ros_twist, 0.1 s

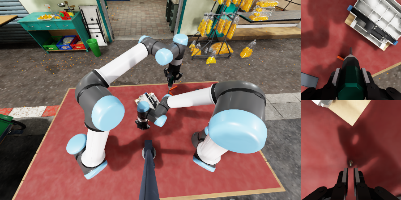R 187 43 39, -15 8 -99, -48 -88 0, 9. L 445 -196 318, -2 0 -100, 50 87 -1, 33. Camera -89 -5 852, 56 -4 -83, -6 -100 0

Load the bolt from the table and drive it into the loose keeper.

right_twist: {linear: {x: 0.000, y: 0.002, z: -0.020}, angular: {x: -0.08, y: 0.00, z: -0.09}}
right_gripper: {position: 0.010}
left_twist: {linear: {x: 0.000, y: 0.000, z: 0.000}, angular: {x: 0.00, y: 0.00, z: 0.00}}
left_gripper: {position: 0.000}
